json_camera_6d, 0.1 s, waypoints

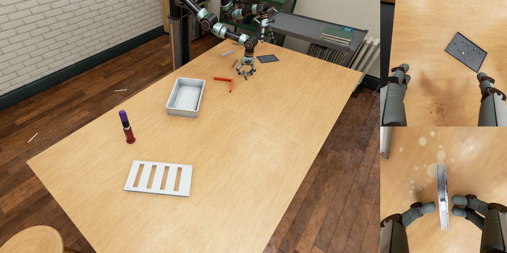R 389 -370 1559, 1 69 72, 100 -1 0, 27, tips 0 -22 129, 12 21 131, -12 21 131. L 612 -697 1739, 26 91 32, -72 40 -57, 126, tips 0 75 145, 12 -74 147, -12 -74 147. Base. Camera 877, -1 -69 -72
{"right": {"position": [0.389, -0.370, 1.559], "rotation": [-0.008, -0.721, 0.692, 1.000, -0.010, 0.001], "gripper": 0.027, "thumb": [0.000, -0.022, 0.129], "index": [0.012, 0.021, 0.131], "middle": [-0.012, 0.021, 0.131]}, "left": {"position": [0.612, -0.697, 1.739], "rotation": [0.647, 0.079, -0.758, -0.717, 0.402, -0.570], "gripper": 0.126, "thumb": [0.000, 0.075, 0.145], "index": [0.012, -0.074, 0.147], "middle": [-0.012, -0.074, 0.147]}, "base": [0.000, 0.000, 0.000]}

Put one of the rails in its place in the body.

{"right": {"position": [0.390, -0.368, 1.561], "rotation": [-0.009, -0.727, 0.687, 1.000, -0.013, 0.000], "gripper": 0.026, "thumb": [0.000, -0.022, 0.130], "index": [0.012, 0.022, 0.131], "middle": [-0.012, 0.022, 0.131]}, "left": {"position": [0.612, -0.698, 1.739], "rotation": [0.647, 0.079, -0.758, -0.717, 0.402, -0.570], "gripper": 0.126, "thumb": [0.000, 0.075, 0.145], "index": [0.012, -0.074, 0.147], "middle": [-0.012, -0.074, 0.147]}, "base": [0.000, 0.000, 0.000]}
